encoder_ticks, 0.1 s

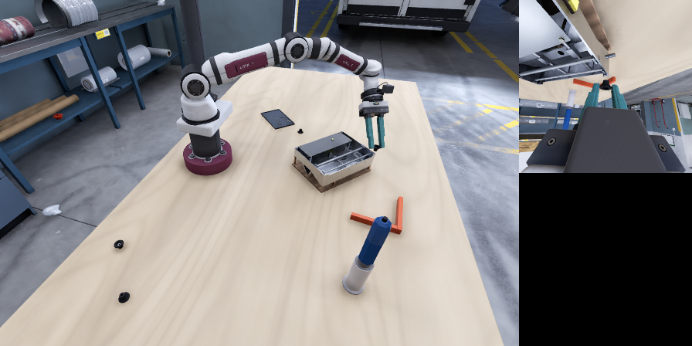R joints -29 70 45 -73 93 -95, 551 117 107, 27 -65 -71, 93 37 1, 23. Camera 400 -648 591, -23 71 -66, 95 30 0
1713,2839,2556,1213,3108,970,23

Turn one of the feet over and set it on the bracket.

1713,2843,2555,1214,3105,974,17
